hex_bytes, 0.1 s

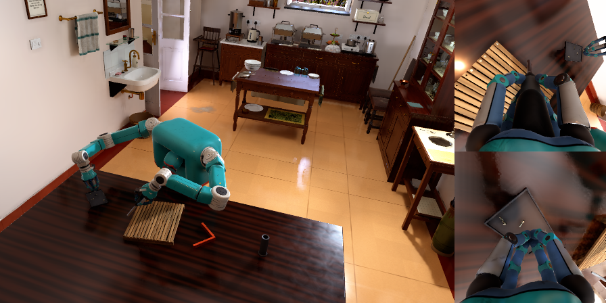R -682 1253 1665, 32 94 -9, 65 -28 -71, 0, tips 0 -6 124, 7 0 125, 0 4 125, -6 0 124. L -356 1126 1416, -57 82 9, -82 -57 3, 22, tips 0 20 123, 19 0 123, 0 -16 122, -16 0 122. Base. Camera 2069, 4 49 87, 100 -8 0

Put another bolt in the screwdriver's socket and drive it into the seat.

7ED80D7EA7C881561EFFF80080080080080080080080080080080080075B8CD8777D77EA97EEFA800800800800800800800800800800800800800800800
